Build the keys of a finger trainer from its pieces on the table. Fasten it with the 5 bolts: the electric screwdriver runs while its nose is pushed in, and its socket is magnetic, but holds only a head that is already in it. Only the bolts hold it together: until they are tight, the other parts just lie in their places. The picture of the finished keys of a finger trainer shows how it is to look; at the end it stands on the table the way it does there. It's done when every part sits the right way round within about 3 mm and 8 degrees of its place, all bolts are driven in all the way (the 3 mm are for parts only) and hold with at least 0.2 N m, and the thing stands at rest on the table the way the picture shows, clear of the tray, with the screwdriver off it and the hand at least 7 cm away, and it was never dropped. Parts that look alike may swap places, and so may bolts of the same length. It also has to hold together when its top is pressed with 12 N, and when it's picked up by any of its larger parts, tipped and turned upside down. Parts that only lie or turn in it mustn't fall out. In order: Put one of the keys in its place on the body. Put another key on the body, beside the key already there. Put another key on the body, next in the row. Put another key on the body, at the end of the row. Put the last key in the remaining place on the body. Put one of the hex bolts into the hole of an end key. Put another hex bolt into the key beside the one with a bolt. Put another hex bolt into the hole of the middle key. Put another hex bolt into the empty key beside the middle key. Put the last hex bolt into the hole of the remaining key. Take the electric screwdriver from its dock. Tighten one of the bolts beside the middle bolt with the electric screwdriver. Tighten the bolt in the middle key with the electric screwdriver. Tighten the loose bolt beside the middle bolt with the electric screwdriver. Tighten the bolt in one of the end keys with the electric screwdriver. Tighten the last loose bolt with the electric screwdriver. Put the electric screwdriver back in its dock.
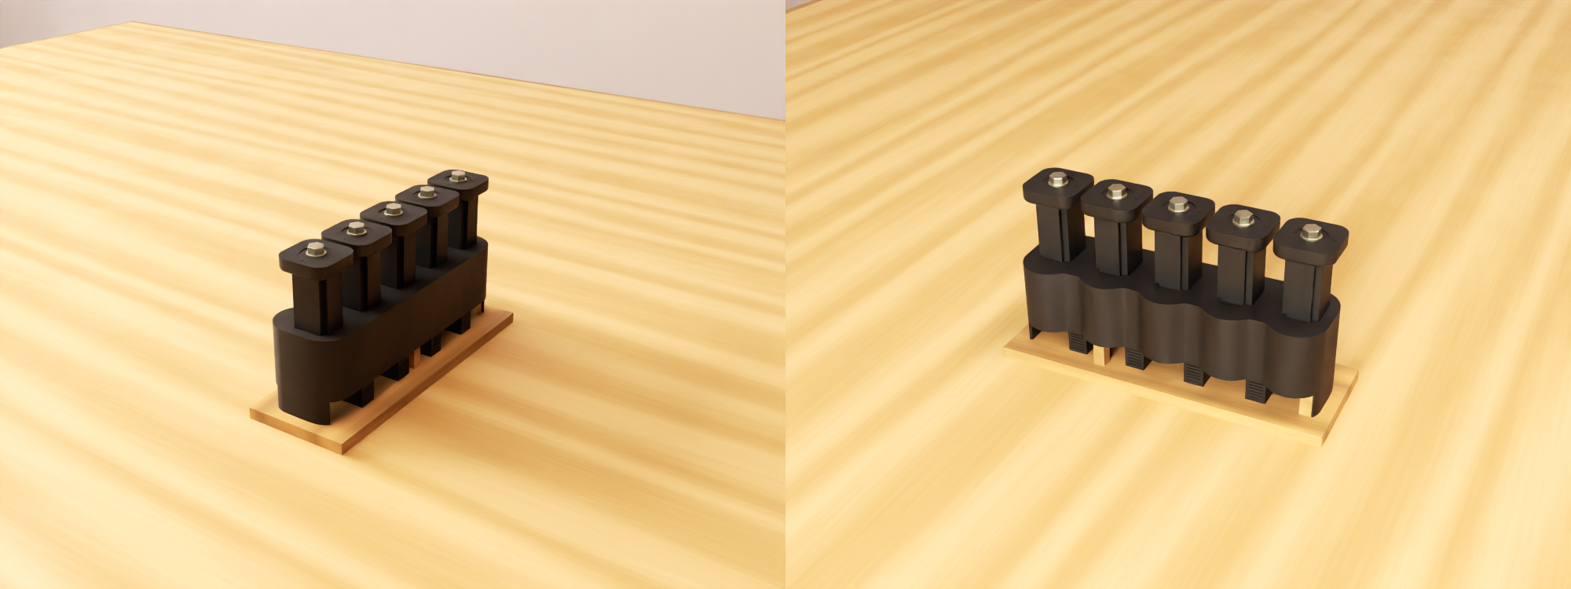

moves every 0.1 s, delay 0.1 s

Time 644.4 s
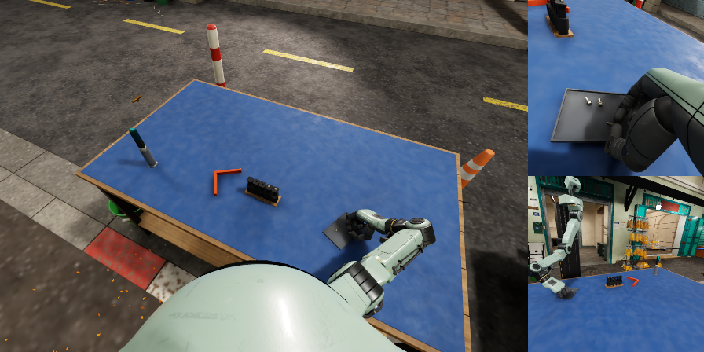C553 R586719345464593489471500596000t522545628i525567630m508553586r487548577e551645278

Rr500501499
Rm500500499
R500500500
Rm500500499r500500499
Rm500500499
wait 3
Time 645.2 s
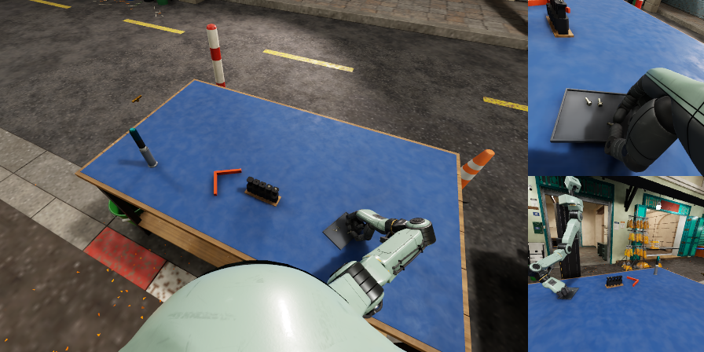C553 R586719345464593489471500596000t522545628i525567631m508553585r487549575e551645278

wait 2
R500499500m500500501r500500501
R500498500
R500496500
R500495500
R499494500m500500501r500500501
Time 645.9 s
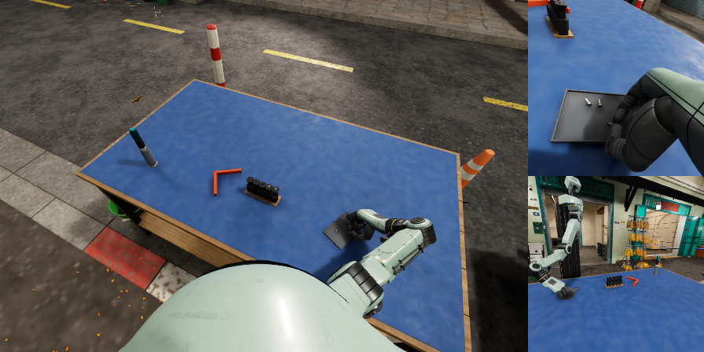C553 R586718345464593489471500596000t522545628i525567631m508553585r487549576e550645278

R498494500
R499495501
hold
hold
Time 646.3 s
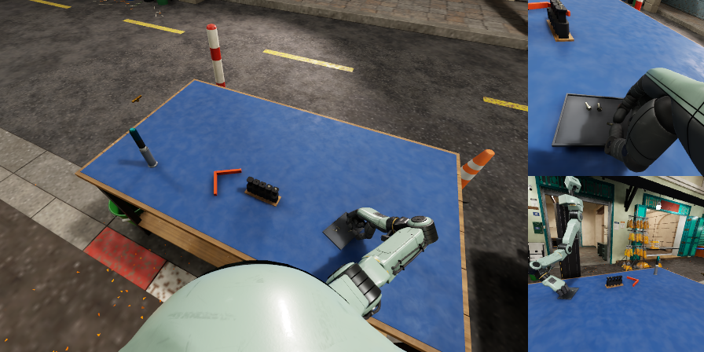C553 R586715345464593489471500596000t522545628i525567631m508553586r487549577e550646277

Rm500500501
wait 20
R500498500
R499490500
R498481500500500499500
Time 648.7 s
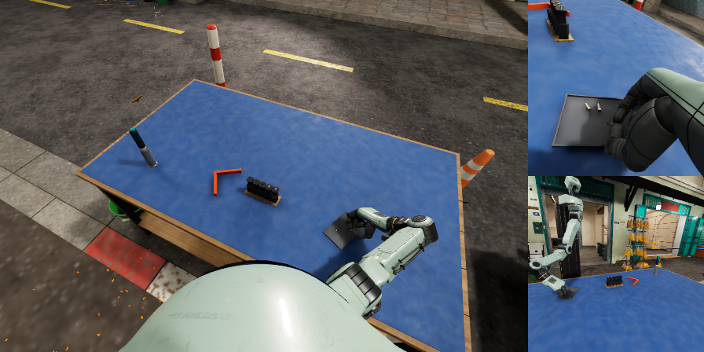C553 R586714345464593489471500596000t522545628i525567631m508553587r487549577e549646277

R493475503500501497500
R488473506499502496500
R484474507499503494500
R480477509499504492500
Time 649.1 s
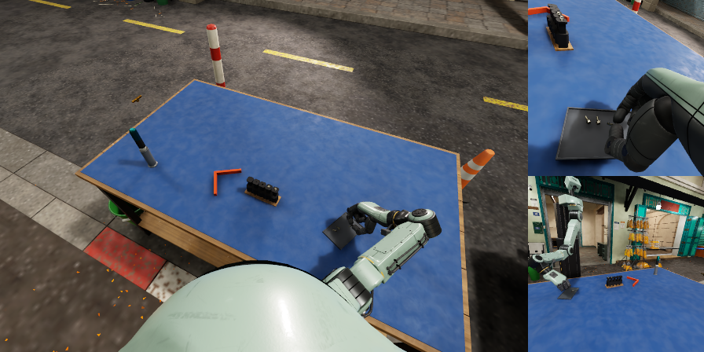C553 R583705347468594490472501596000t522545628i525567631m508553587r487549577e544650276

R477479510499504491500
R473480512499505489500
R467482515499506487500
R463485517498507485500
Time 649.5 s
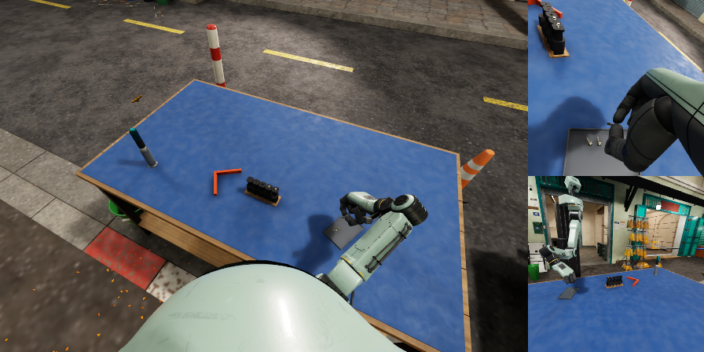C553 R574695351482598490480506598000t522545628i525567631m508553587r487549577e532656273

R462487518498507484500
R462488518499507484500
R463491518499507484500
R463493518499507484500
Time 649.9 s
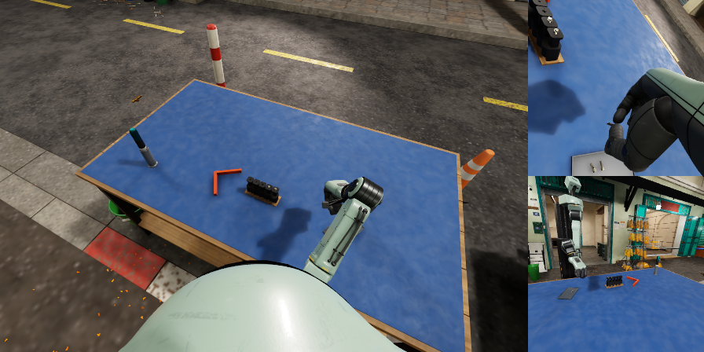C553 R556688360508599488495512599000t522545628i525567631m508553587r487549577e514662270

R463494518499506485500
R463495518498506485500
R464497518498507485500
R464499519499507485500
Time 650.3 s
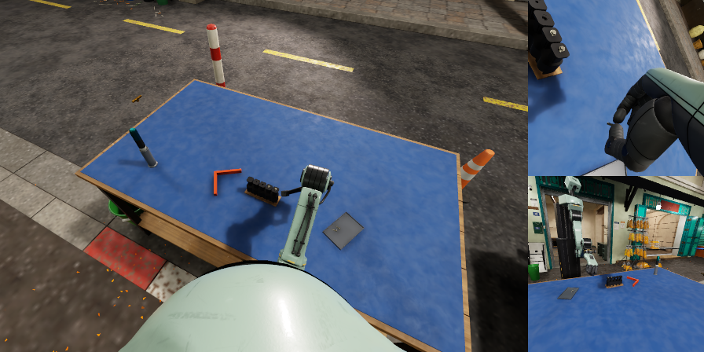C553 R543686366527595485507514599000t522545628i525567631m508553587r487549577e506663271

R464500519499506484500
R464500518499506484500
R463501518499507484500
R463502519499507484500
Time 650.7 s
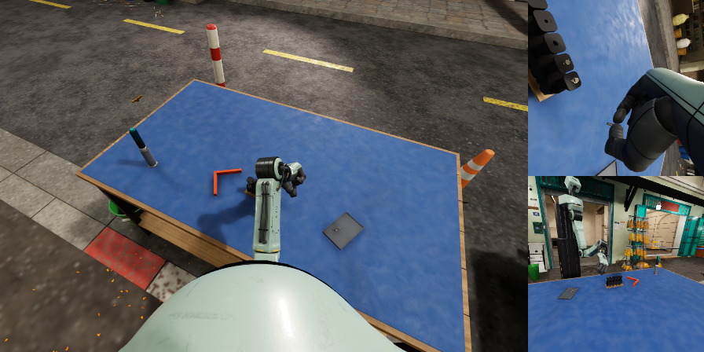C553 R527685374547586479521512597000t522545628i525567631m508553587r487549577e498662276

R464504518498507484500
R465505517498507484500
R469505516499506486500
R472505515499505488500
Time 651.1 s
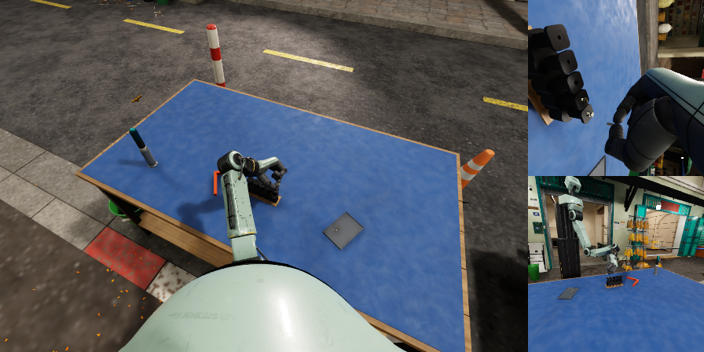C553 R512686382564571470535508593000t522545628i525567631m508553587r487549577e487656287

R475507513499504489500
R478509512500504491500
R482511509500503493500
R487511506499502495500
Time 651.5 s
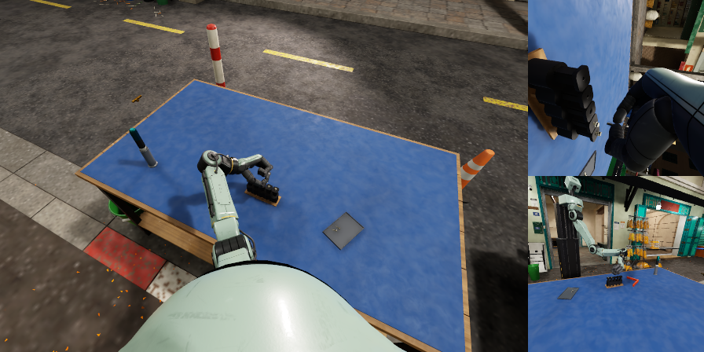C553 R501689388573558464543502590000t522545628i525567631m508553587r487549577e477648298

R493509503
R498504501500500500500
hold
hold
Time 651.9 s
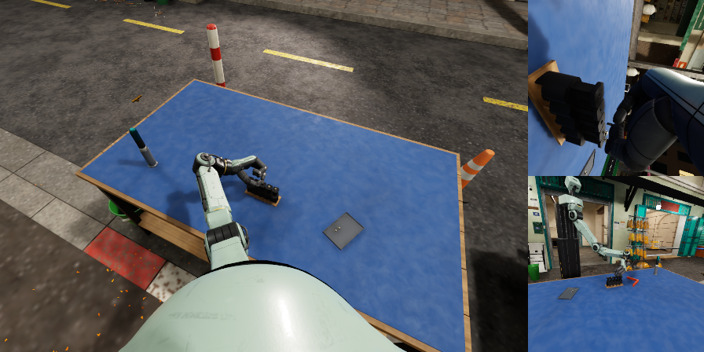C553 R497692389575554462545500590000t522545628i525567631m508553587r487549577e474644303

hold
hold
hold
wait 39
R499501500
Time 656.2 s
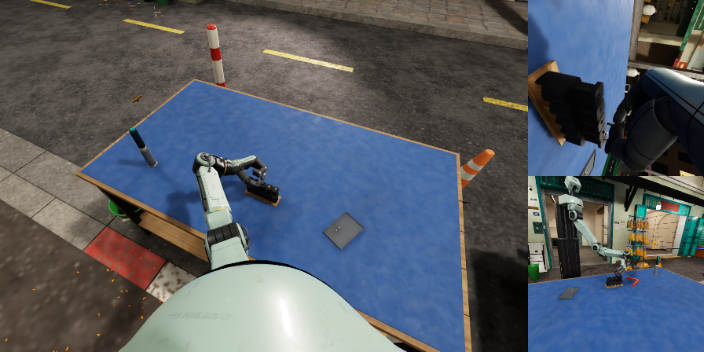C553 R497692389575554463544500590000t522545628i525567631m508553587r487549577e474644303

R499503500
R499503500
R500503500
R500502500
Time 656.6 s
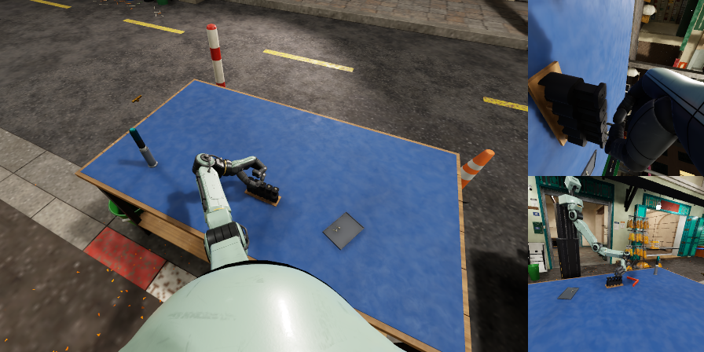C553 R497693389575554463544500590000t522545628i525567631m508553587r487549577e474644303

R500502500
hold
hold
hold
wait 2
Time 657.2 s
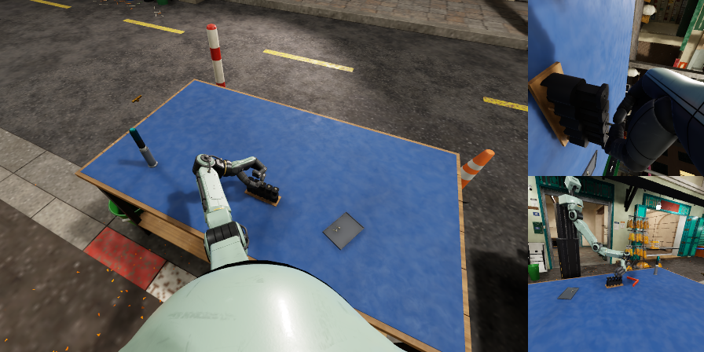C553 R497694389575554463544500590000t522545628i525567631m508553587r487549577e473644303

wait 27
R500502500
R500503500e499503501
R500502500
hold
hold
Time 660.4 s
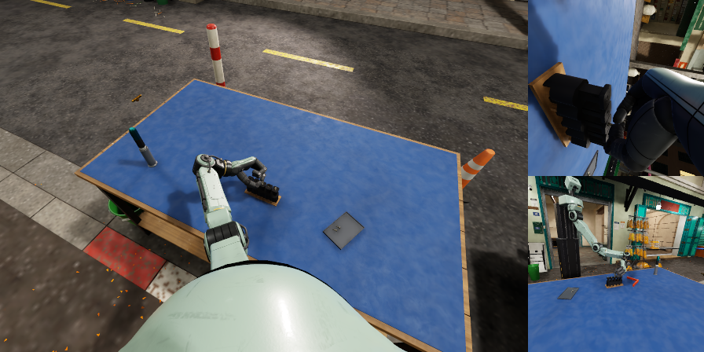C553 R497694389575554463544500590000t522545628i525567631m508553587r487549577e474644303

hold
hold
hold
hold
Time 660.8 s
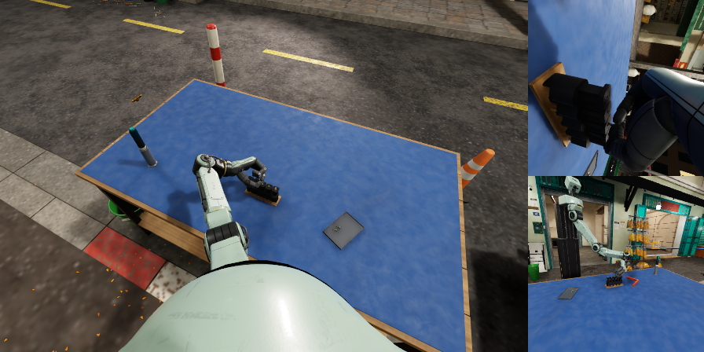C553 R497694389575554463544500590000t522545628i525567631m508553587r487549577e474644303

hold
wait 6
R500501500
hold
hold
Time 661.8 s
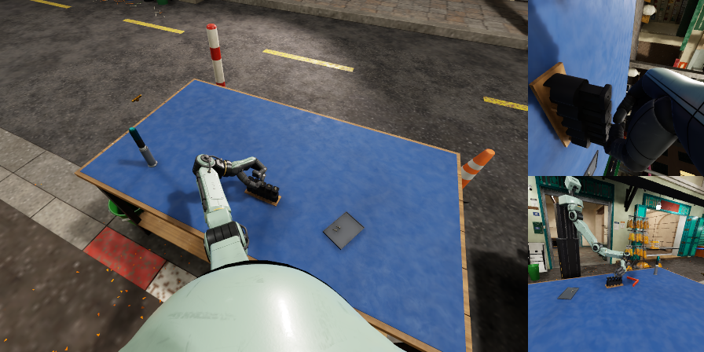C553 R497694389575554463544500590000t522545628i525567631m508553587r487549577e473644303

hold
hold
hold
hold
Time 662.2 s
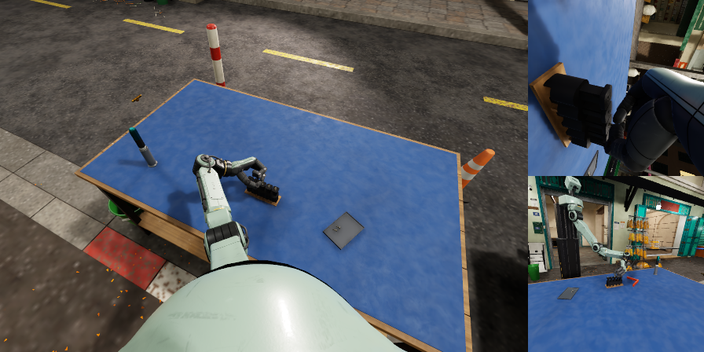C553 R497694389575554463544500590000t522545628i525567631m508553587r487549577e473644304

hold
hold
hold
hold
hold
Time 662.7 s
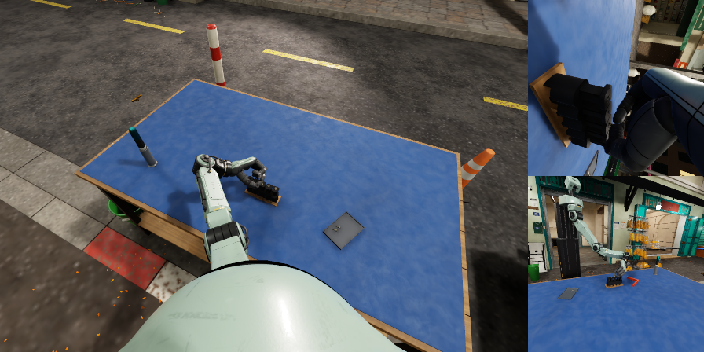C553 R497694389575554463544500590000t522545628i525567631m508553587r487549577e473644303

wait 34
R500501500
R500502500
Ri500499500
Rt500499500i500501500
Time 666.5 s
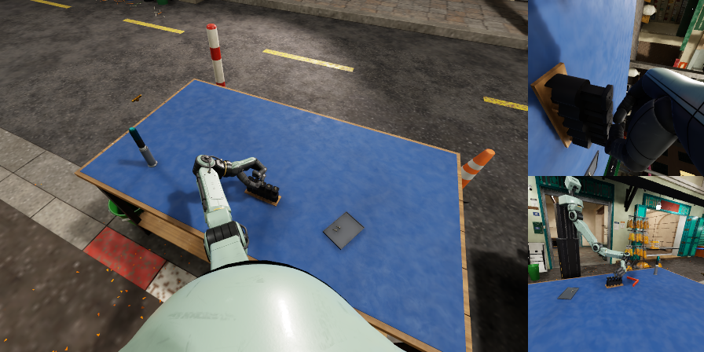C553 R497695389575554463544500590000t522545628i525567631m508553587r487549577e473644304

hold
Rt500498500i500502500
Rt500495500i499505500m500500501r500500501
Rt500495500i499506500m500500502r500499502
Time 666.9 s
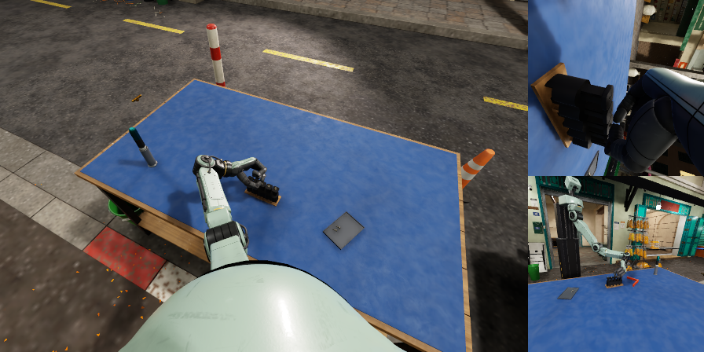C553 R497695389575554463544500590000t522543629i525569631m508553587r487549577e473644304

hold
Rr500500502
Rm500500501r500500501
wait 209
R500498500
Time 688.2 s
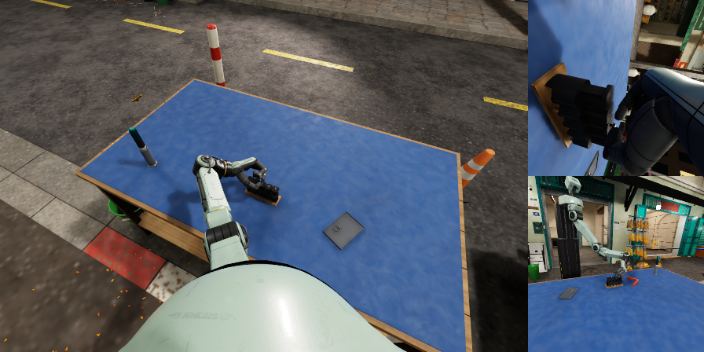C553 R497695389575554463544500590005t522539628i524574631m508553590r487548580e473644304

R500496500
R500493500
R500491499
R500490499
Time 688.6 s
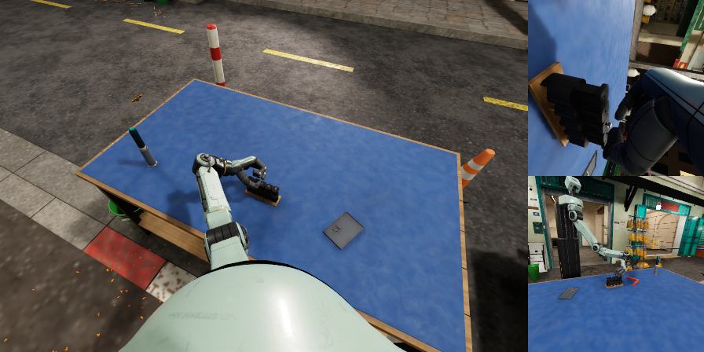C553 R497692389575554463544500590005t522539628i524574631m508553590r487548580e474644303

R500489499t500501500i500498500
R505487497501500502500i500499500
R511485494503500504500t501504498i501496498m500500498r500500498
R518486489504499506500t501507497i501493497m500499496r500500496
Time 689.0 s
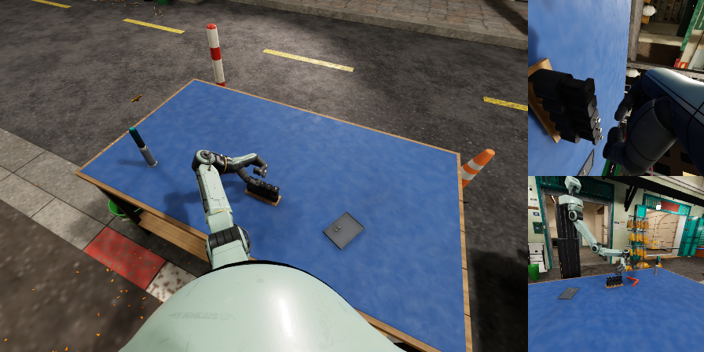C553 R498687388574557464544500590004t522540628i524573631m508553590r487548580e475646301

R523488486505499508500t501509496i502492496
R526490485505499510500i501494497m500500496r500500496
R529492483506499511500t499496503i499504503m500500499r500500499
R531494481507499511500m500500503r500500504
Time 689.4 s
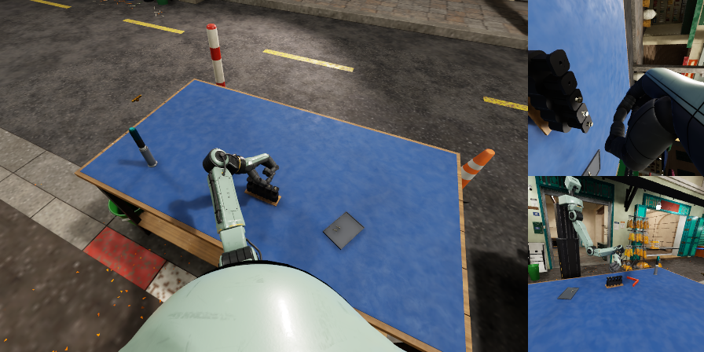C553 R508683383565569470542499591000t523548625i525565627m508552585r487548575e483654291

R534497478507499512500m500500503r500500505
R537499476508498514500m500500503
R540501475509498515500m500501502
R541503475508499515500
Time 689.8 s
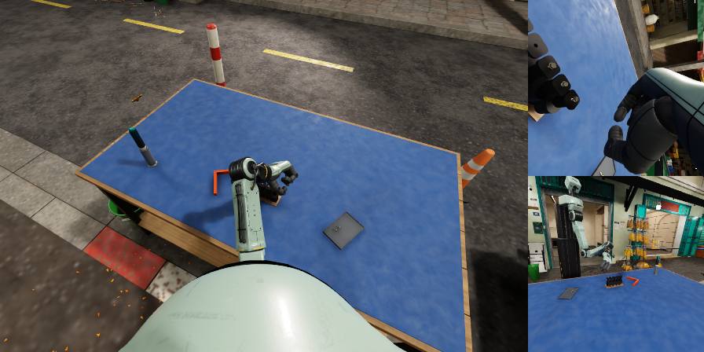C553 R523682373550585481540497592001t522542629i524571631m508552588r487548579e493661276

R538504476508499515500
R535505477508498514500
R534505477508498513500
R533506478508499512500
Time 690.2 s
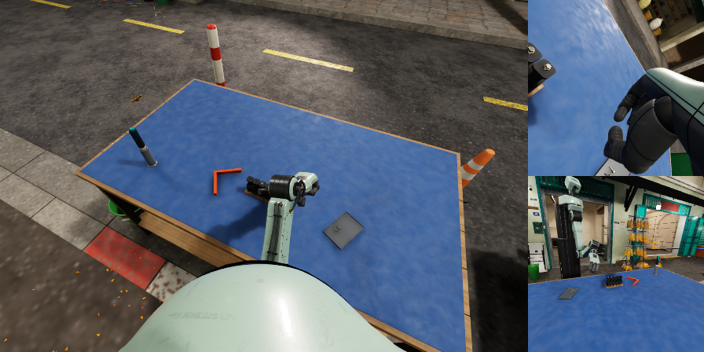C553 R539684363529595494538494592001t522541629i524571631m508553589r487548579e500665261

R533508479508499512500
R532511480507499512500
R531512481507499512500
R530514481507499512500
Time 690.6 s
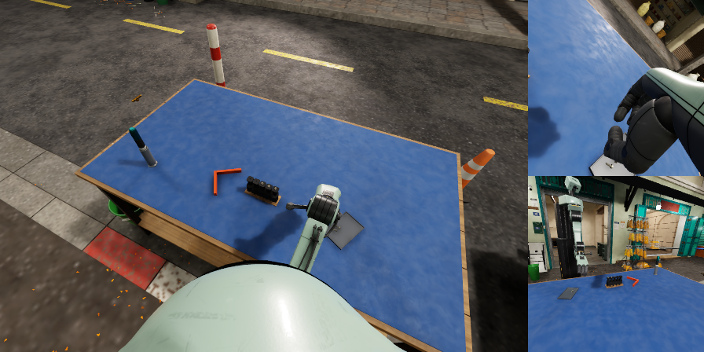C553 R553688355510599505538491592001t522541629i524571631m508553589r487548579e502667252

R530517480507499512500
R530520480507499512500
R530528481506499511500
R527534484506499510500
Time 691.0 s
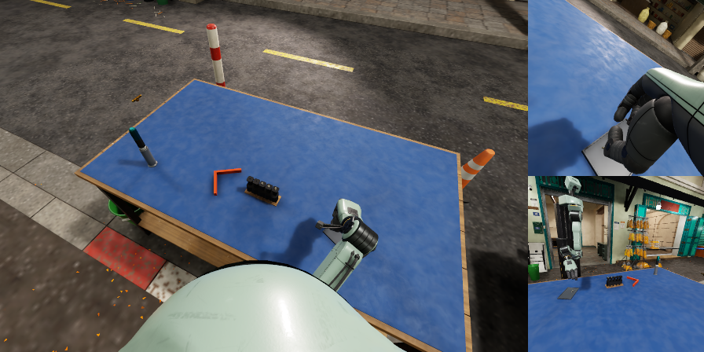C553 R566697346491598516538488592001t522541629i524571631m508553589r487548579e504667250

R518534488504499507500
R510529493502500504500
R504522497
R501514499500500500500
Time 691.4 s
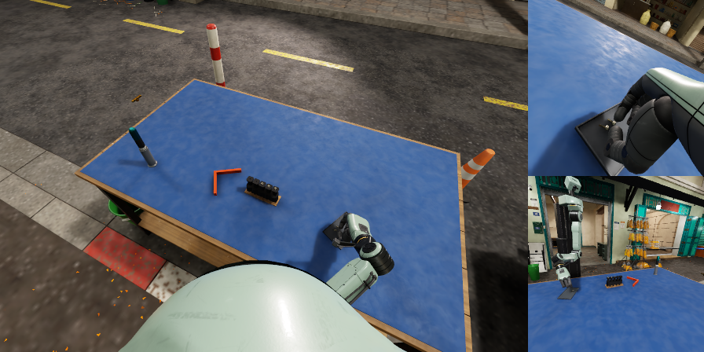C553 R573711342480596521538487592001t522541629i524571631m508553589r487548579e507666250

R500506500
R501501500
R500500500
hold
hold
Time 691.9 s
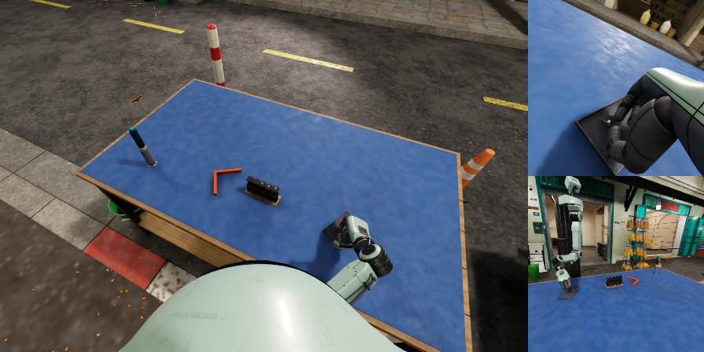C553 R573713342481596521538487592001t522541629i524571631m508553589r487548579e507666250

hold
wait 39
R499502503
R496505508
R494507512
